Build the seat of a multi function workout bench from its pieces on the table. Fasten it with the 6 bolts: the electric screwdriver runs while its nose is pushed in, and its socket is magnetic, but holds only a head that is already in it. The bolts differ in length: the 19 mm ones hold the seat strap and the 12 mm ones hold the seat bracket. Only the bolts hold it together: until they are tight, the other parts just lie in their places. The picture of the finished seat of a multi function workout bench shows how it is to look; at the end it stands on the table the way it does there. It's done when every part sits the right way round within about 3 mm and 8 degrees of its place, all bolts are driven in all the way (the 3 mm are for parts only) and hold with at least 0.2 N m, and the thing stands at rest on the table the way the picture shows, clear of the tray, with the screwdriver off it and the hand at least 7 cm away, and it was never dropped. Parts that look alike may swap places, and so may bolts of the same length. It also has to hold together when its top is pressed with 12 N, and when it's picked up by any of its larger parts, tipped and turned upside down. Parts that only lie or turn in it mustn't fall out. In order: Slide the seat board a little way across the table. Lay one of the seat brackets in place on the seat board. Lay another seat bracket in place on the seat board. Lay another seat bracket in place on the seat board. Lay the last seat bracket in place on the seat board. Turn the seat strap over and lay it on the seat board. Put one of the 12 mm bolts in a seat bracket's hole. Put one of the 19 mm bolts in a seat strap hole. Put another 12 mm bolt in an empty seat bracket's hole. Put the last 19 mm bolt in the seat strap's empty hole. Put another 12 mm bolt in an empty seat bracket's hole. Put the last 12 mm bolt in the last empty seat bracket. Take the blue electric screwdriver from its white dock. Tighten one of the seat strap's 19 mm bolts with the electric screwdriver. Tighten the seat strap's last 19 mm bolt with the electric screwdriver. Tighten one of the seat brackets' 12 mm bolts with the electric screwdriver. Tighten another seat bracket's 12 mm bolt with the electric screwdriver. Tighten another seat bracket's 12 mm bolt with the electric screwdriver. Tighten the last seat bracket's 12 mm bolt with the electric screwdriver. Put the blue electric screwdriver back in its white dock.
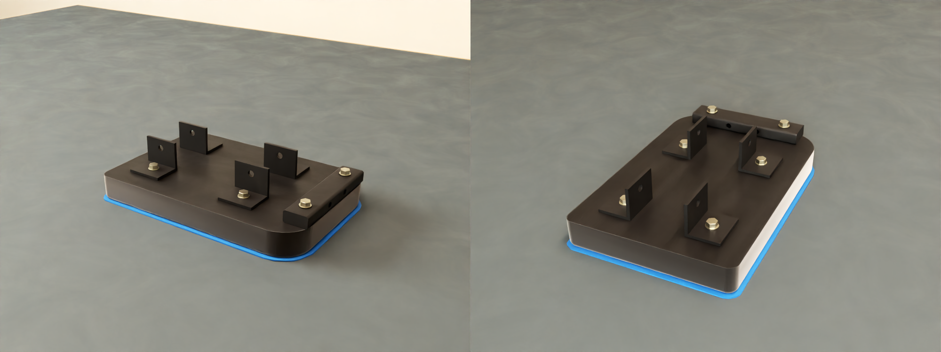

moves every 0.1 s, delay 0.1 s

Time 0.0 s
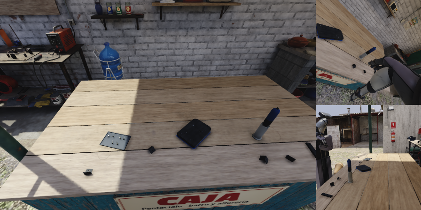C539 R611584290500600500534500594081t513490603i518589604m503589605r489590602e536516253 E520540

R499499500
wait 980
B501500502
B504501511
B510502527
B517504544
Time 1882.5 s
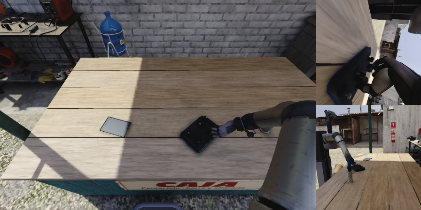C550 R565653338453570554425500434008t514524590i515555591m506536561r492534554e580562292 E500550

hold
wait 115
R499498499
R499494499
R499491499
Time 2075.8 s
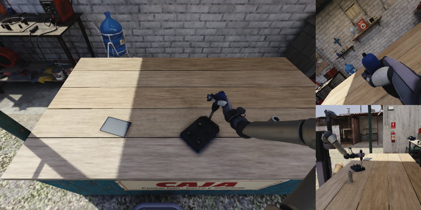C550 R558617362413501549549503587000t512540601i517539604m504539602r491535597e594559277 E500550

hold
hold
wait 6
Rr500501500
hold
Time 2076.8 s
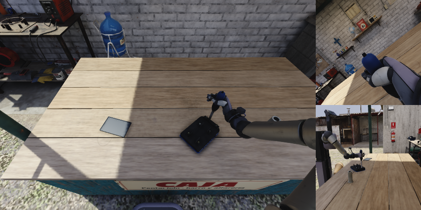C550 R558617362413501549549503587000t512540601i517539604m504539602r491535597e594559277 E500550

Ri498474482r499504503
hold
hold
Rr500499500
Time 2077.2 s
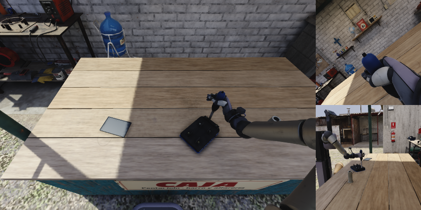C550 R558617362413501549549503587000t512540601i517539604m504539602r490539600e594559277 E500550

hold
hold
hold
Rr500499500
hold
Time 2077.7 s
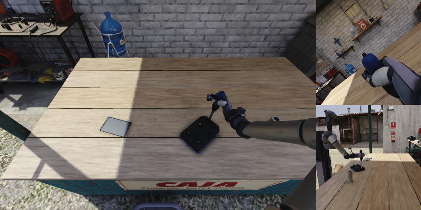C550 R558617362413501549549503587000t512540601i517539604m504539602r490537600e594559277 E500550

hold
Rr500499500
hold
Rr501498499
Rr501498499
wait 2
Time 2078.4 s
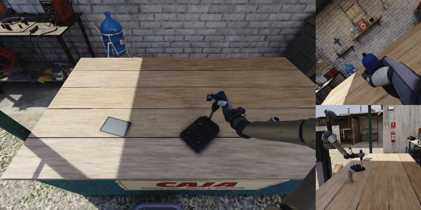C550 R558617362413501549549503587000t512540601i517539604m504539602r491535599e594559277 E500550

hold
hold
hold
hold
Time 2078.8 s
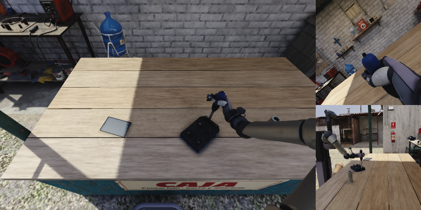C550 R558617362413501549549503587000t512540601i517539604m504539602r491535599e594559277 E500550

hold
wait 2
Rr500499499
hold
hold
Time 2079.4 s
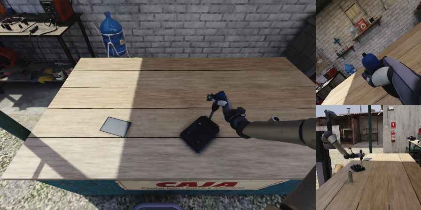C550 R558617362413501549549503587000t512540601i517539604m504539602r491535599e594559277 E500550

hold
hold
hold
hold
hold
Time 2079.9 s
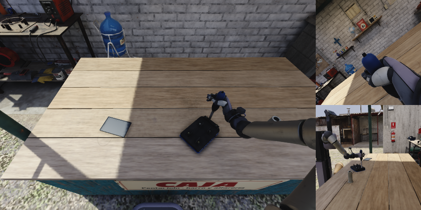C550 R558617362413501549549503587000t512540601i517539604m504539602r491535598e594559277 E500550

hold
hold
hold
hold
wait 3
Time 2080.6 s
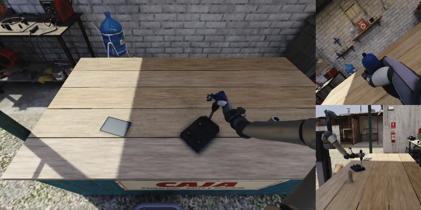C550 R558617362413501549549503587000t512540601i517539604m504539602r491535598e594559277 E500550

Rr500499499
hold
hold
hold
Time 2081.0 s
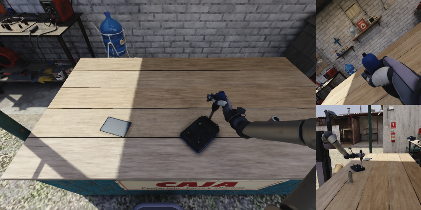C550 R558617362413501549549503587000t512540601i517539604m504539602r491534598e594559277 E500550

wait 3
R499499499
R498496499
R499494501
R502493505
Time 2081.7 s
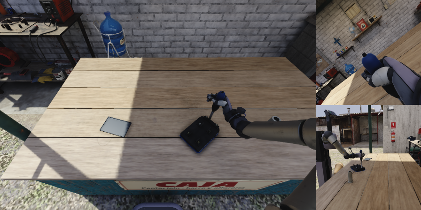C550 R558616361413501549549503587000t512540601i517539604m504539602r491534598e594559276 E500550

R505493508
R507495511
R507498512
R503501514
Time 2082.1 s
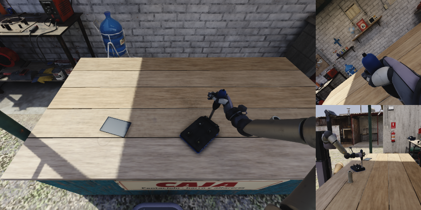C550 R559615364413501549549503587000t512540601i517539604m504539602r491534598e594558277 E500550

R499503513
R494503512
R493504509
R493504506
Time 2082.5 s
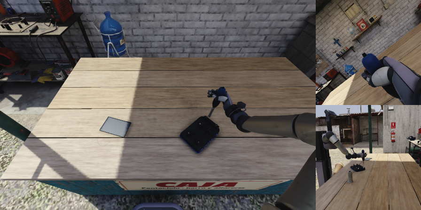C550 R559616369413500549549503587000t512540601i517539604m504539602r491534598e591560281 E500550

R495504504
hold
R498502500
hold
